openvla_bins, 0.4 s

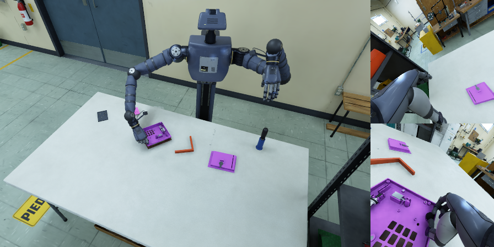R -274 128 1628, 19 62 76, 46 63 -63, 6, tips 18 32 107, 18 60 108, 7 45 63, -10 43 56, -22 42 51. L 404 -161 1174, 0 70 72, 10 -71 70, 96, tips 15 12 123, 21 -106 124, 4 -106 125, -13 -107 122, -28 -104 102. Base. Camera 2042, 0 -70 -71

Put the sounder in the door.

127 128 128 119 118 138 0 128 128 128 128 128 128 128 128 128 128 128 128 128 128 128 128 128 128 128 128 128 255 128 128 128 128 128 128 128 128 128 128 128 128 128 128 128 128 128 128
